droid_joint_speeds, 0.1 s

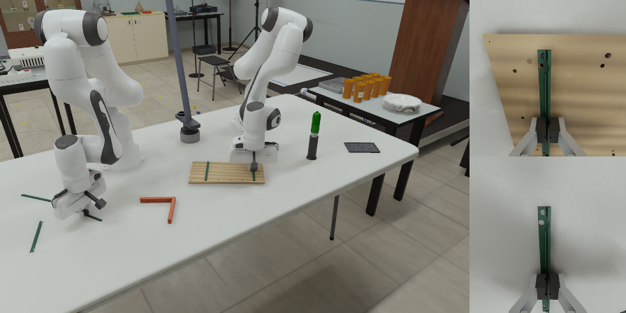R joints -39 19 -1 161 -1 0 -69, 333 -588 15, 1 -1 -100, 50 -86 1, 4. L joints -6 33 36 136 -51 24 -140, 439 72 27, 0 -1 -100, -55 -83 0, 4. Camera 1429 -676 786, -73 48 -49, 55 83 0

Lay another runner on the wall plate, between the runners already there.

[0.00, 0.00, 0.00, 0.00, 0.00, 0.00, 0.00, 0.95, 0.00, 0.00, 0.00, 0.00, 0.00, 0.00, 0.00, 0.73]
